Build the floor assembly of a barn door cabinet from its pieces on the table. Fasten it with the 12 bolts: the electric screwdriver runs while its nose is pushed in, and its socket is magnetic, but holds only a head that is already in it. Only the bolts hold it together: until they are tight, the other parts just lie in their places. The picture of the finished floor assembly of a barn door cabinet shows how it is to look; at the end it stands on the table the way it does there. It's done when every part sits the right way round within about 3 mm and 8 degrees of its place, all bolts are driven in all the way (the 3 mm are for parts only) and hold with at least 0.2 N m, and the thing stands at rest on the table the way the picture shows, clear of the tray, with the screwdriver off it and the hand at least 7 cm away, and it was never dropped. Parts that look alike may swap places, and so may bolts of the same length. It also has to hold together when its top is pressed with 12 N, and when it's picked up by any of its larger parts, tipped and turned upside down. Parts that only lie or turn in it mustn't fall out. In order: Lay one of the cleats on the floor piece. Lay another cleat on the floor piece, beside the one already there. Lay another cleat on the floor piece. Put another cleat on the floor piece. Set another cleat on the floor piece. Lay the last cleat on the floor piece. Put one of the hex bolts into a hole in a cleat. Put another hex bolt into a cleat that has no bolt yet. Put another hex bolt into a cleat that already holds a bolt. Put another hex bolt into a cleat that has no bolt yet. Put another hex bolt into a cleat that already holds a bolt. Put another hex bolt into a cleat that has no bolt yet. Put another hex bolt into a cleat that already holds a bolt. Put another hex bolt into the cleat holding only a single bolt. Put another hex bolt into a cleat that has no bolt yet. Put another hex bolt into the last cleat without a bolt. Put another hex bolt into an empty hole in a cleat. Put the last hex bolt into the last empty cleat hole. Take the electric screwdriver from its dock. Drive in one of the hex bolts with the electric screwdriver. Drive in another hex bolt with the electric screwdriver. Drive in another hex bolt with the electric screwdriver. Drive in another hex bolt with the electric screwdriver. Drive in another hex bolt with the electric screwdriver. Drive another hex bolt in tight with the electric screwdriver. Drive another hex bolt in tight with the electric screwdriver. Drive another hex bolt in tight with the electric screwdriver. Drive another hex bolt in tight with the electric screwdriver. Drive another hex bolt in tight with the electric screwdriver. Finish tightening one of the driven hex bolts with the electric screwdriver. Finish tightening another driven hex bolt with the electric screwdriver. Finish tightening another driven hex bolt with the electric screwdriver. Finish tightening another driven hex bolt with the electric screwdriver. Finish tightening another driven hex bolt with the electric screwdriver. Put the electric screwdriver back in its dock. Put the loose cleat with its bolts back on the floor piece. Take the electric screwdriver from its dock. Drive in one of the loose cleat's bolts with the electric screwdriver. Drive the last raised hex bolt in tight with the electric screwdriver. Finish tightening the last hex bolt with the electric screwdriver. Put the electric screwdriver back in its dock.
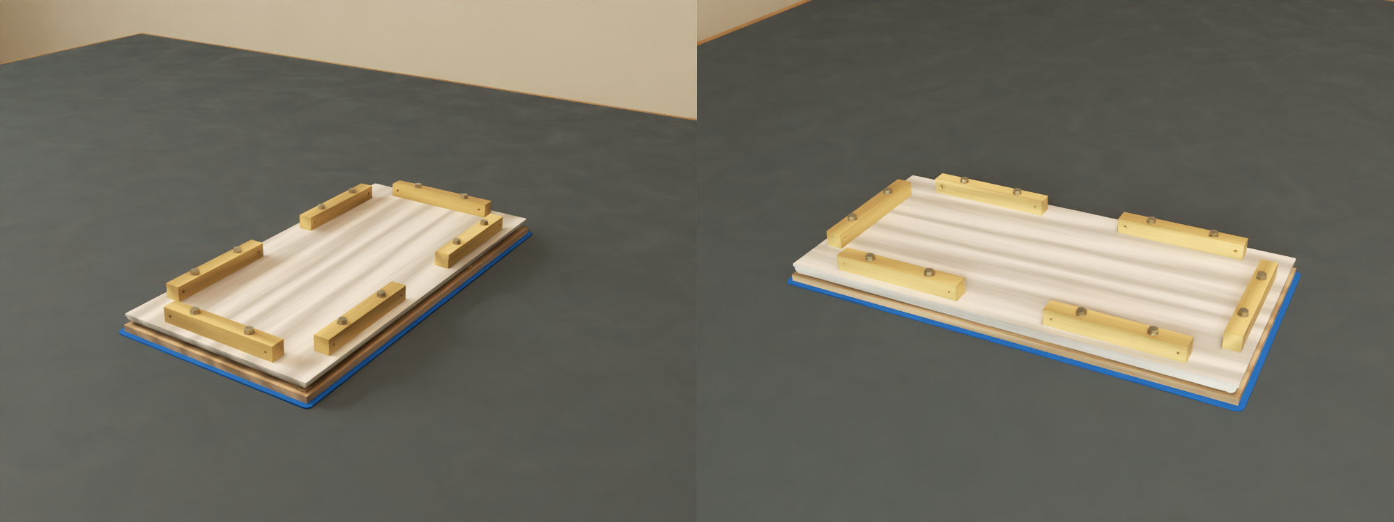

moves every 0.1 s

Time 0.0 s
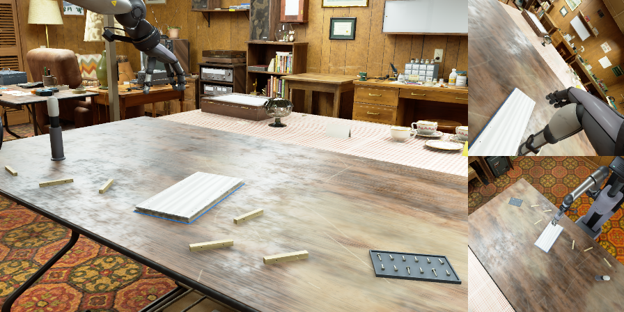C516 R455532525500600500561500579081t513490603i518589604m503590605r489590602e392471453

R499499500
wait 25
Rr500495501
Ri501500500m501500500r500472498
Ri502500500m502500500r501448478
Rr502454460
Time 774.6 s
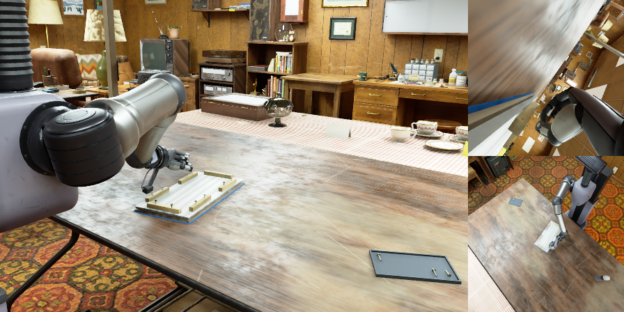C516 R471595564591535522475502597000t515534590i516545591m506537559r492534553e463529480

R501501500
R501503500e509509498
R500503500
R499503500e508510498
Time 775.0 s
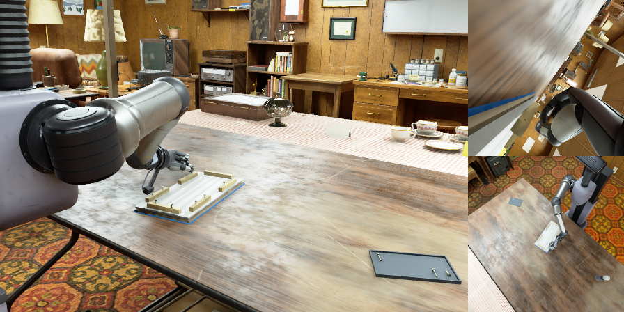C516 R471596564591535522475502597000t515534590i516545591m506537559r492534553e465531480

R499503499
R500503499e508510498
hold
R500501500
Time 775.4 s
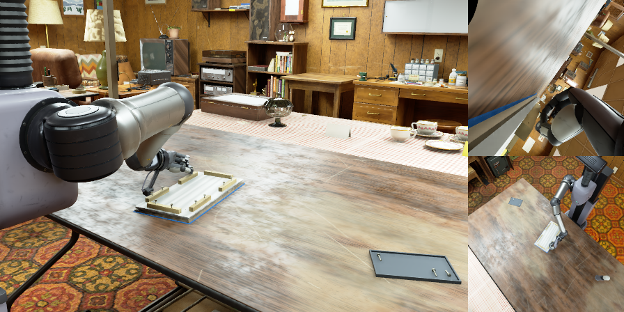C516 R471597564591535522475502597000t515534590i516545591m506537559r492534553e467534480

hold
hold
hold
hold
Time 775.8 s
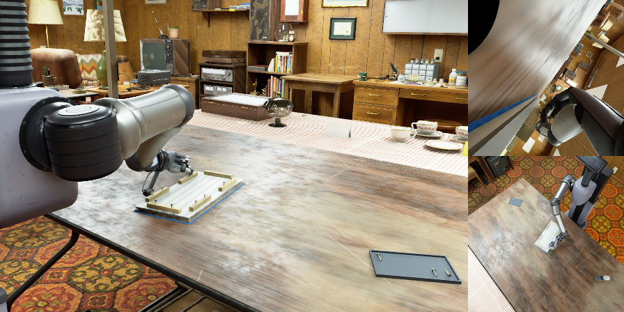C516 R471597564591535522475502597000t515534590i516545591m506537559r492534553e468535480

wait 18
R499498499
R499497499
R499494499499499502500
R500492499499499505500
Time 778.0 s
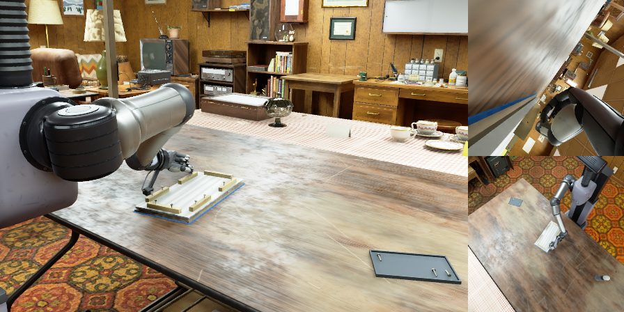C516 R471596564591535522475502597000t515534590i516545591m506537559r492534553e468534479

R500489499498499511500
R500488499497500516500
R498487499496500520500
R496488498495501522500
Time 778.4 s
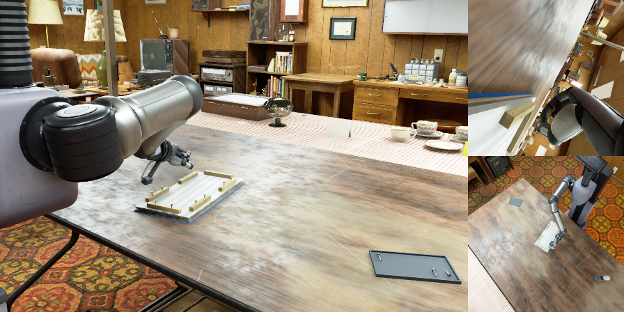C516 R471593563583551521475501597000t515534590i516544591m506537559r492534553e472530477

R494488496495503523500
R491489494495504524500
R485491492495504524500
R480493489495504524500
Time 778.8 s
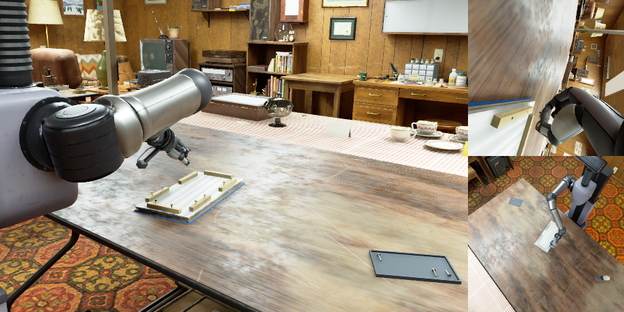C516 R468591562571569516478500597000t515534590i516544591m506537559r492534553e477526474

R475494487495504524500e513498492
R472496484495504524500
R470497483495504524500
R469498482495504524500
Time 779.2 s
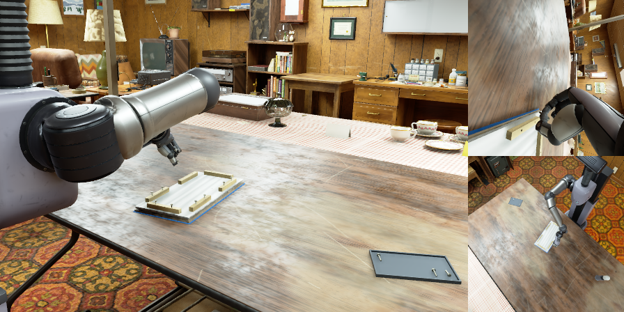C516 R458591557548587509482500598000t515534590i516544591m506537559r492534553e481526472

R469499482496505524500
R470501482496505524500
R475504484496505525500
R479509487496504525500
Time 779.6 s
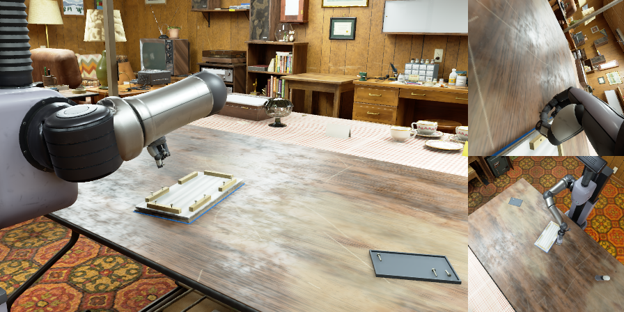C516 R449591552527596504487500599000t515534590i516544591m506537559r492534553e484527470

R485514491497504525500
R490518494498504524500e515527491
R493521496498504524500
R495522496498505524500
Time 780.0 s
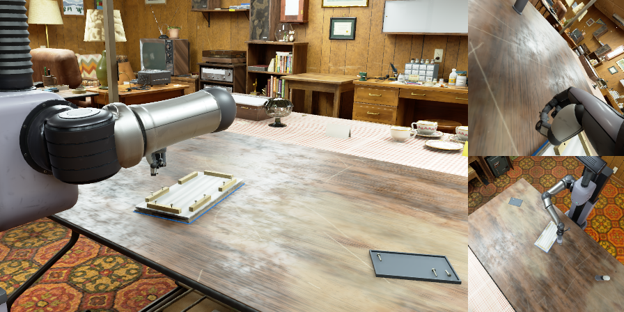C516 R444597549498600500492500600000t515534590i516544591m506537559r492534553e489534467

R496521497498504522500
R497519497499504519500
R499517498499502513500
R499514499500501508500
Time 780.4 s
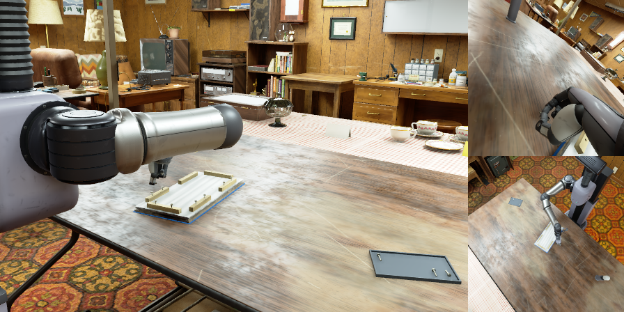C516 R442603548479598499495500600000t515534590i516544591m506537559r492534553e492542464

R499510500
R499507500
hold
hold
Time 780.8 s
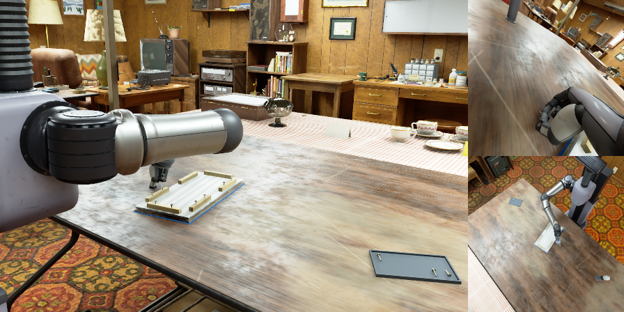C516 R442606549476597499496500600000t515534590i516544591m506537559r492534553e492544464

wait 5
Rt500499500
Rt500497500i500502500m500500502r500500501
Rt499496501i499504501m499500503r500500503
Ri499504501
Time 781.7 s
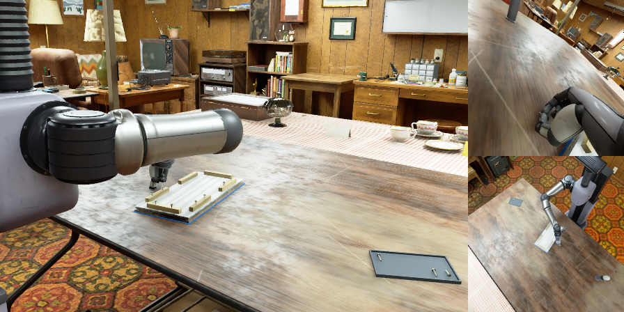C516 R442606549477597499496500600000t515532590i516546591m505537561r492534554e492544464

hold
Rt500499500
Ri500501500
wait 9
R500500500
hold
R501501499
R501501499
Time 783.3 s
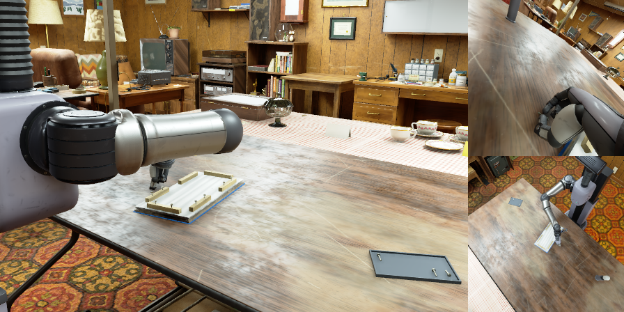C516 R442606549477597499496500600000t514530590i515549592m505537562r492534556e492544464

R501501499
R500501500
Rt500502500i500497500
Rt500505500i501495500
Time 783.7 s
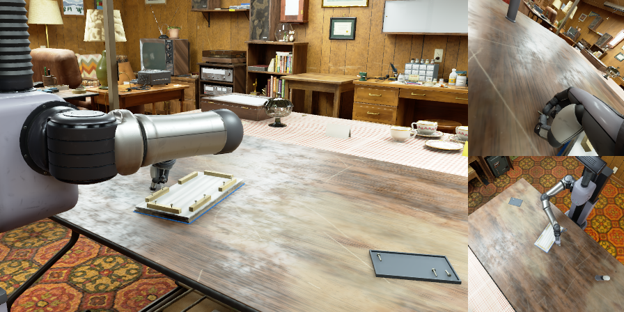C516 R443606549477597499496500600000t515531590i515548592m505537562r492534556e493544464

hold
Ri501495499
Rt500499499i500499499
Rt500500499i500499499m500500499r500500498
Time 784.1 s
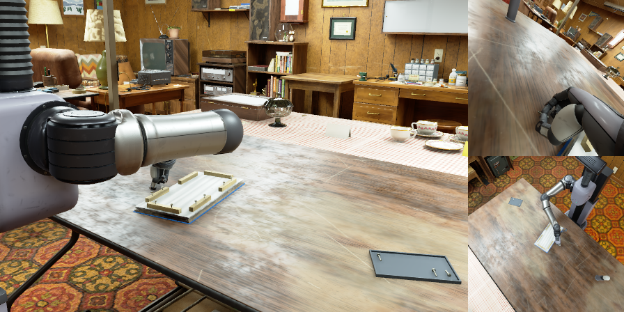C516 R443606549477597499496500600000t515533590i516545592m505537562r492534556e492544464

Rm501500498
Rr500500498
Rm500500498
Rr500500499
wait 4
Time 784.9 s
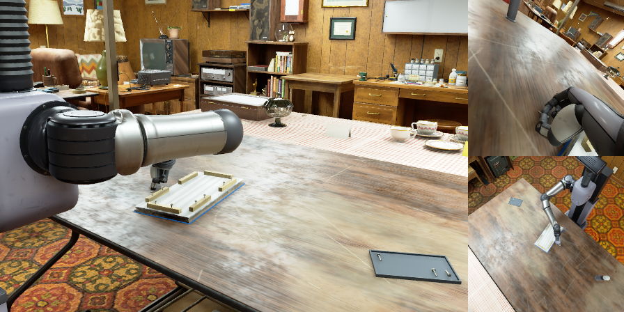C516 R443606549477597499496500600000t514533590i516545591m505537559r492534553e492544464

R500498500
R500496500
R500490500500500497500
R501483501500499493500
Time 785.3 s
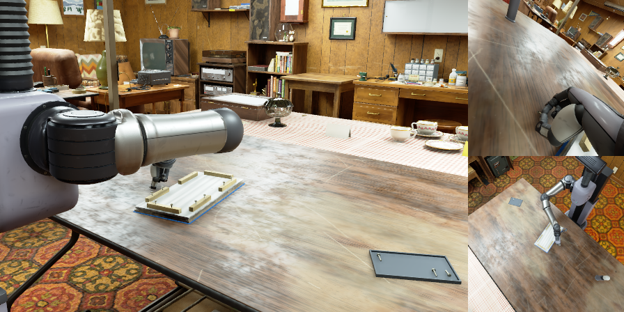C516 R443605549478597499496500600000t515533590i516545591m505537559r492534553e493544464

R503476503500497488500
R507471505501495482500
R512470508501494478500
R517472510502494476500
